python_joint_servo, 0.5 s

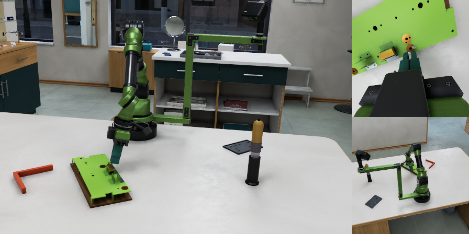R joints -6 26 2 112 -33 47 81, 400 4 53, 7 -21 -98, -94 -34 1, 6. Camera 1586 345 612, -95 -10 -31, -12 99 4
arm.servo_j([-0.097, 0.461, 0.039, 1.963, -0.583, 0.822, 1.416])
arm.gripper.move(0.006)

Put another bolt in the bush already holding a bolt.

arm.servo_j([-0.099, 0.467, 0.037, 1.970, -0.583, 0.806, 1.427])
arm.gripper.move(0.000)
